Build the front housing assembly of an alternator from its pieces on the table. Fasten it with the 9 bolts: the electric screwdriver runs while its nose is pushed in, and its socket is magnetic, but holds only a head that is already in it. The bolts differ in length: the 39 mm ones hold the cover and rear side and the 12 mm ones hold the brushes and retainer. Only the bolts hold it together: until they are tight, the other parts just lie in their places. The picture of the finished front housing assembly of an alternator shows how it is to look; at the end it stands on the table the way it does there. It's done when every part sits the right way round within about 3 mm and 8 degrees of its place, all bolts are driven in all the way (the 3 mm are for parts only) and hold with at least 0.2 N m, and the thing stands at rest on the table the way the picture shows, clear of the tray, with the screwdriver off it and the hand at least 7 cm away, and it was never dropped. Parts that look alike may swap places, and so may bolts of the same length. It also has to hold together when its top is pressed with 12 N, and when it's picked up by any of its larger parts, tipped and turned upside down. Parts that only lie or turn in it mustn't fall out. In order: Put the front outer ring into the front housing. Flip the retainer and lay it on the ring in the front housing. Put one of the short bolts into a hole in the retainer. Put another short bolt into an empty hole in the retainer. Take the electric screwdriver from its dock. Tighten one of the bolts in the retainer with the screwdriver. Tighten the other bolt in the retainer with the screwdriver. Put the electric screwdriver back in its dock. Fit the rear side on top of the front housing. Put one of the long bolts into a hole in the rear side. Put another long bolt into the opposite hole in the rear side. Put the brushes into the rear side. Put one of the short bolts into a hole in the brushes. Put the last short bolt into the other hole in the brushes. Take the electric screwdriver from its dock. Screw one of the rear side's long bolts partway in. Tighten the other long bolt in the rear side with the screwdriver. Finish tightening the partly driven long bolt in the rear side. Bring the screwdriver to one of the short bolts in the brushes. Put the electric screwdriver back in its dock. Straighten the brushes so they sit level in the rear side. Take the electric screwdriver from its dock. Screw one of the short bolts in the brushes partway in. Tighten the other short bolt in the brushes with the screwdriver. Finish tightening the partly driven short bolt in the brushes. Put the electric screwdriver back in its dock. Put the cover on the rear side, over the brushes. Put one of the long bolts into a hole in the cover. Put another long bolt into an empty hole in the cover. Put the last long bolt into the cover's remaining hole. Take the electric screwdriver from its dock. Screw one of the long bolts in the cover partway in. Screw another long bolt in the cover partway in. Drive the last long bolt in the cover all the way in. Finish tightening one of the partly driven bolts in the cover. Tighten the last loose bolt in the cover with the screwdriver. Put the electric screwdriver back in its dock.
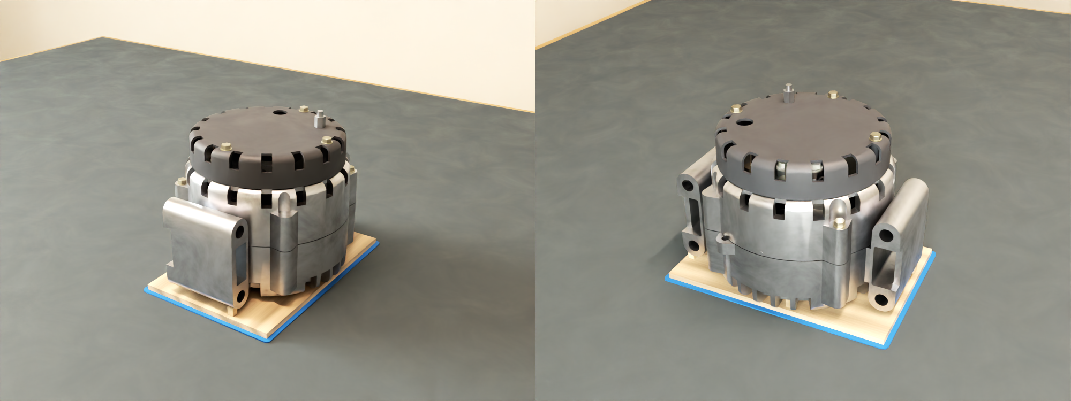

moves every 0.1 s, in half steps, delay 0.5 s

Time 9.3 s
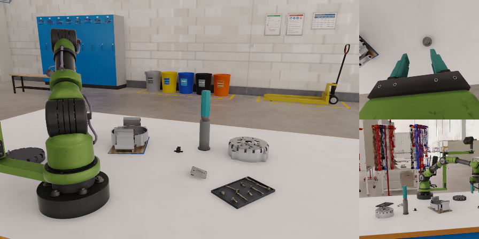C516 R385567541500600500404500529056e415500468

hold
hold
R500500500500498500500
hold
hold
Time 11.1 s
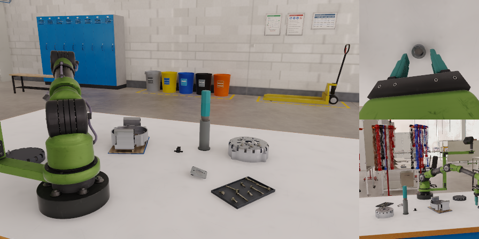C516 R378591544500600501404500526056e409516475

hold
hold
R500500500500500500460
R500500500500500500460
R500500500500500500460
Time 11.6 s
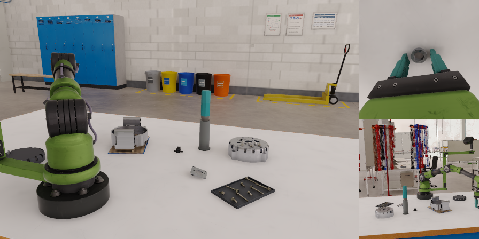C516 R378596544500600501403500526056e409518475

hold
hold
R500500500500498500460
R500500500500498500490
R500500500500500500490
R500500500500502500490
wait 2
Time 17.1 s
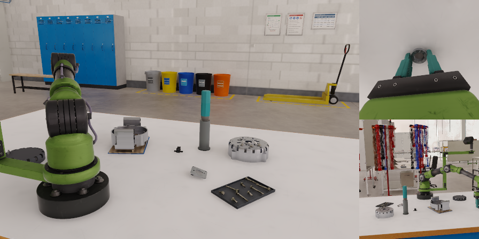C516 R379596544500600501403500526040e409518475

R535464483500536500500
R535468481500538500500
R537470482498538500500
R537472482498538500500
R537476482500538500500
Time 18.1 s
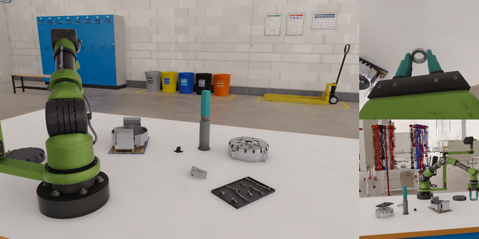C516 R392579538500600500425500566040e415498467

R537486480500538500500
R537486480500538500500
R537488480500538500500
R537490482500536500500
R537492482500536500500
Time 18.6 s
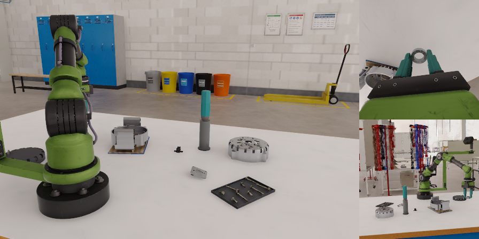C516 R402574532500600500452500588040e419490461

R539492482498538500500
R539494482498538498500
R539496482500538498500
R537496482500536500500
R537498482500536500500
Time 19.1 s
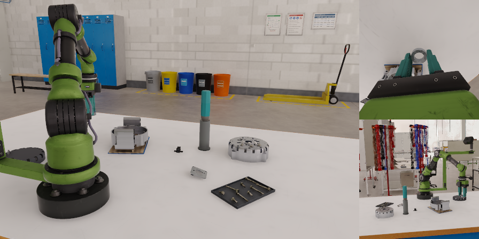C516 R412571527500600501486499599040e422484455

R537500480500538500500
R539500480500538500500
R539500482500538500500
R539500482500538500500
R539502482500536500500
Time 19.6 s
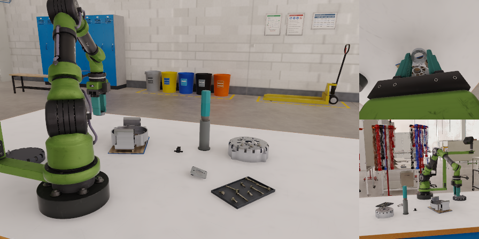C516 R423569522500600500522500598040e424480451

R537504482500536500500
R537504484500538500500
R538506484498538500500
R539512482498538500500
R539516482500538498500
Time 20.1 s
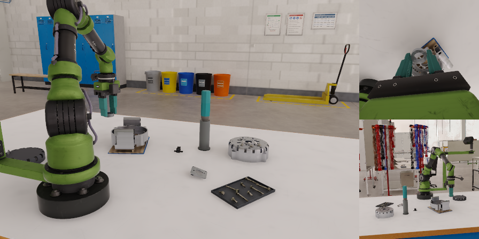C516 R433569517500600500555500583040e426477447

R539518480500538498500
R535520481500534500500
R533522483500532500500
R525516487500526500500
R518510492500520500500
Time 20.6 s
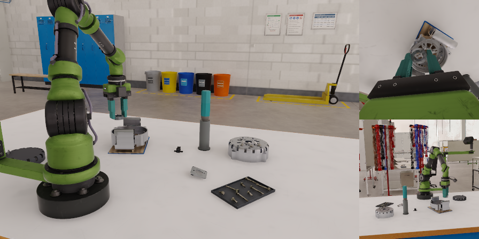C516 R444571512500600500581500559040e428476446

R510506494
hold
R500500500500500500500
hold
hold
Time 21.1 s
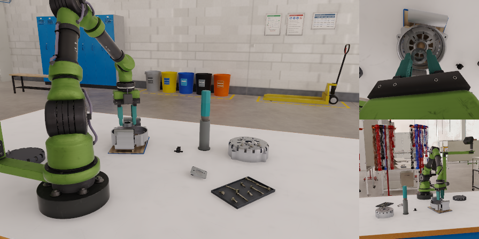C516 R453577507500600500595500531040e429477447

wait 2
R502514502508502502500
R501534504514504503500
R501548504516504504500
R500550502514502503500
R500540500510500502500
R500526500
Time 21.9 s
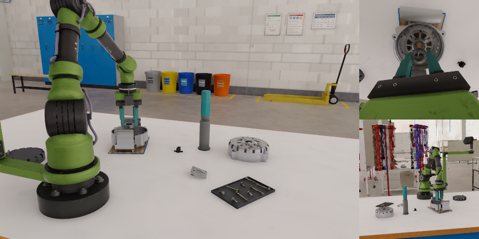C516 R454578507500600500596500526040e429477447

R500514498
R501508496
R501506496
R501502496
R501500496496502499500
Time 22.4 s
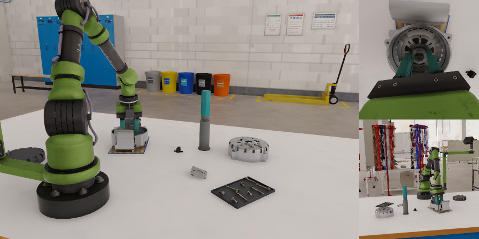C516 R454589508498599512597500524040e431478450

R502500498490502498500
R500502498486500497500
R500502498486500497500
R500502500486500497500
R500504500488500497500
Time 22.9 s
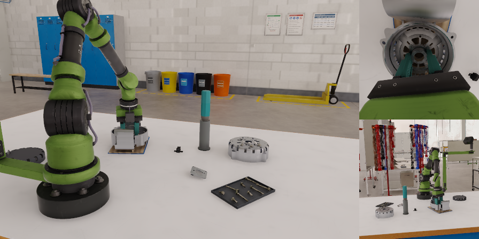C516 R454591507497599512597500524040e431479451

hold
R500500500498500500500
hold
hold
hold
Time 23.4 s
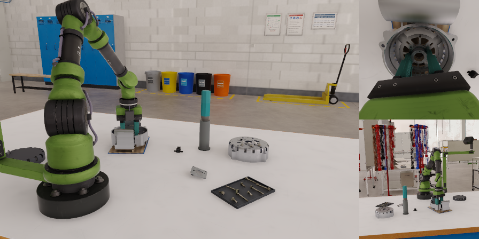C516 R454592507500600501597500524040e429482455

R500500500500500500514
R500500500500500500508
hold
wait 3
R498494500
R498480502502500500500
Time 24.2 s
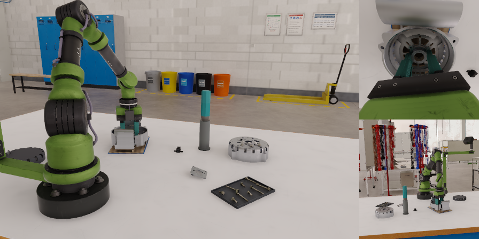C516 R454592507500600498597500524040e428483456

R500478502504500501475
R500488502
hold
hold
hold
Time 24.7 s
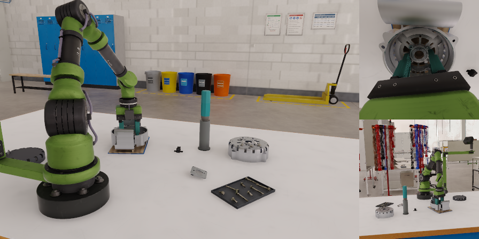C516 R454591507500600498597500524048e428483455

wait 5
R500504500
R500508500
R500510498
R500510498
R500510500
R500510500
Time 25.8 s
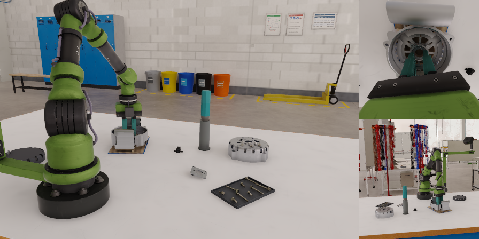C516 R454589507500600500597500524023e428481453

R500508500
R500508500
hold
hold
hold
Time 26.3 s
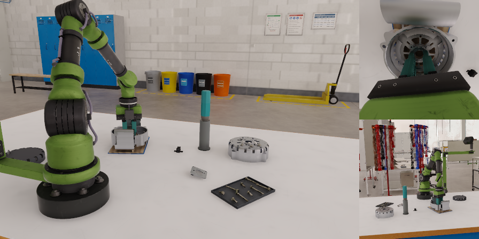C516 R454591507500600500597500524023e428482455

hold
R500500500500500500522
R500486500
R502468500
R502454500
R500450500
R498458500
R500468500
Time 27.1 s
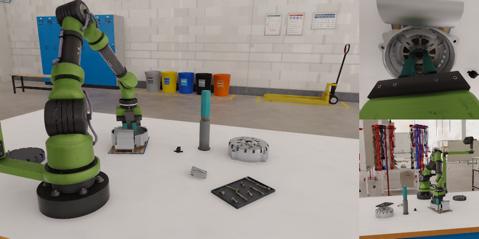C516 R454592507500600500597500524023e428483455

R500482500
R500494500
hold
hold
hold
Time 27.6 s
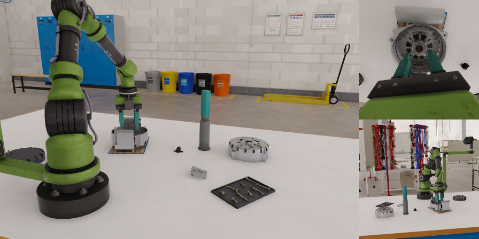C516 R454581507500600500597500524045e428478449

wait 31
R504500499
R520494492500494500500
R538488484500486500500
R559484475500478500500
R575482468500474500500
R583484461500472500500
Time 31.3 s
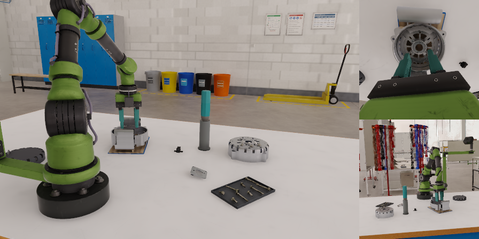C516 R454579507500600500597500524045e428478448

R584488456500470500500
R585490452500468500500
R583492449500468498500
R579494440500468498500
R575494431498468500500
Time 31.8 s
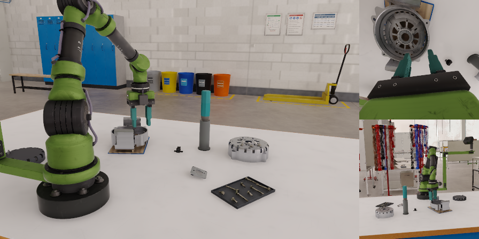C516 R469576501500600500591500541045e434476446

R572496428498466500500
R566502425500466500500
R563506422500466500500
R559506419500466500500
R556508416500468500500
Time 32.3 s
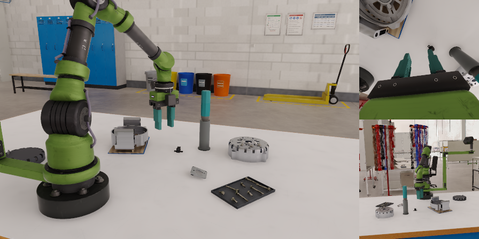C516 R491573486500600500575500566045e444473441

R549510413498468500500
R542516415498468498500
R536520424500470498500
R526518440500478500500
R518514457498484500500
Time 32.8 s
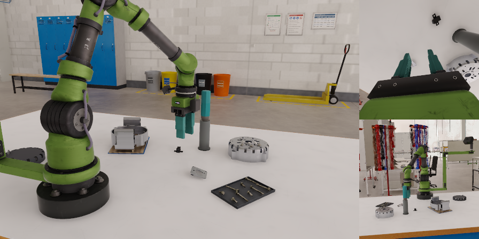C516 R509574465500600501551500586045e452472435

R509508477
R501502494500498500500
hold
hold
hold
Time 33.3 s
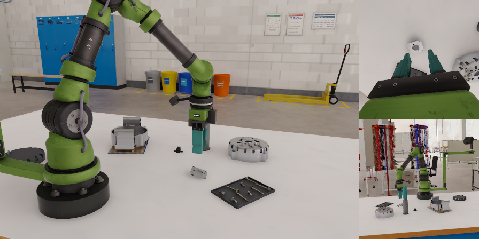C516 R518578445500600500528500596045e459472430

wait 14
R500500500500500502521
R500502500502498509500
R498506500505498515500
R498508502505498522500
R496508501506498528500
R496508501509496531500
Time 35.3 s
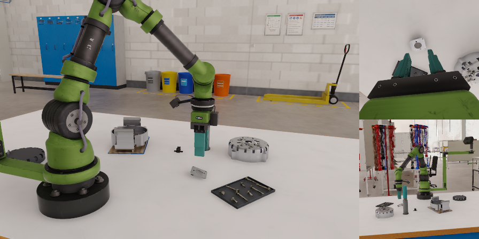C516 R519579443500600500526500597045e460472430

R496508501509496533500
R496508499509496533500
R497508497507498532500
R496506499507498534500
R496506501507496532500
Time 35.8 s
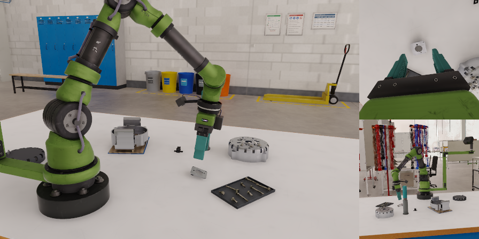C516 R518580443484599504524500597066e467476431

R496506499507496530500
R498504500506498528500
R498504500503498521500
R498504500503498515500
hold
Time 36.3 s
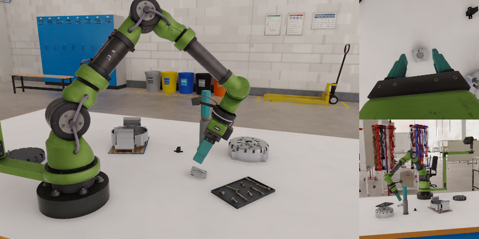C516 R517582443454588510521500598066e482485433

R500500500
hold
hold
hold
hold
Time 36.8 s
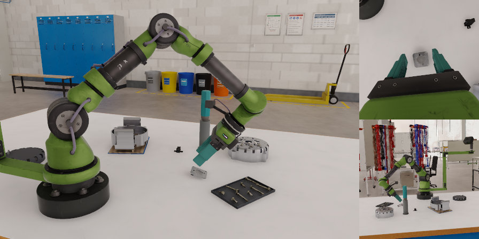C516 R517584443435575512518500598066e492494432

hold
R502514498
R506534499
R502542498
R496538499
R496528499
R498518500
R498512500
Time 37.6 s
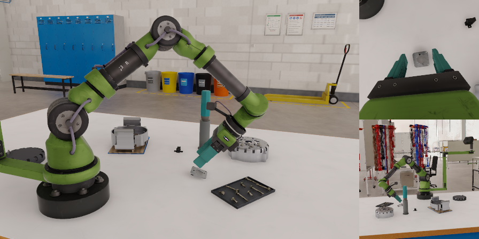C516 R517586443434575512518500598066e493495432

R498510500
R500506500
hold
hold
R500500500500500500460
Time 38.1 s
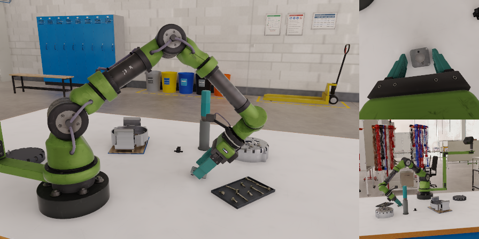C516 R517594443434574512518500598066e496500433

R500500500500500500460
R500500500500500500460
hold
R500500500500500500460
R500500500500500500490
R500500500500500500490
R500500500500500500490
hold
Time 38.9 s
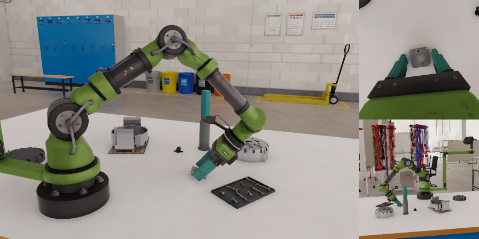C516 R517595443435575512518500598058e496500433

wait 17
R500498500
R500480502
R497458503499502496500
R495440505497508485500
R492432508493516476500
R491436510492520472500
R490444510490518471500
R488454508490518471500
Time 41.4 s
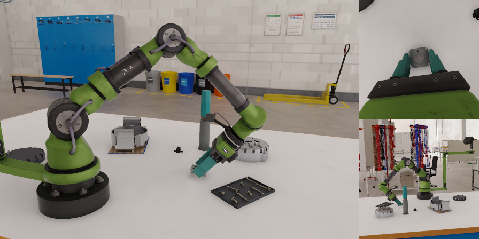C516 R517592443435575513519500598049e495499433

R486464507488520471500
R488470508486520470500
R490474506486520472500
R491480504486520472500
R489484504484520472500
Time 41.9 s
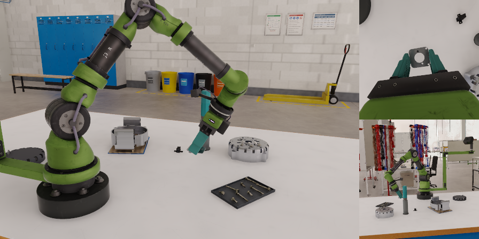C516 R514575445457589515533500594049e477481431

R489488504482520473500
R489490504482520473500
R487494505482520473500
R487498503479520475500
R487504501479520477500
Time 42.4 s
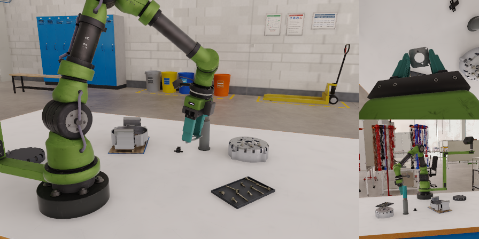C516 R511568447486599509551500586049e457470425

R487506501479522477500
R485510501477522476500
R484514500474520478500
R485520501474520478500
R485524501476520480500
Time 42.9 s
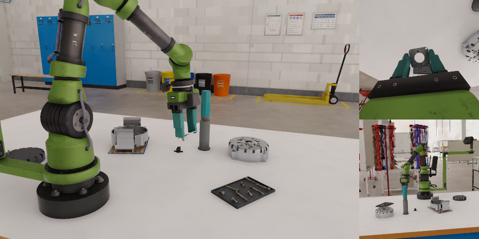C516 R508567448511599490565500576049e446467419

R484530500475520482500
R483538502473520482500
R483548502473520482500
R484556500475518484500
R487556501482514490500
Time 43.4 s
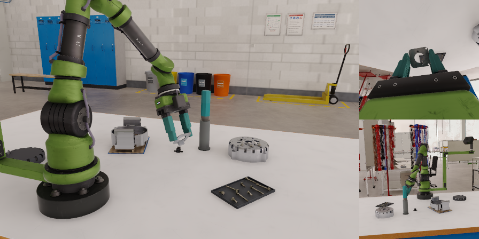C516 R504571448527590465579500562049e445468426

R492554500489508495500
R496542499494504499500
R498528500
R498518502
R500514502
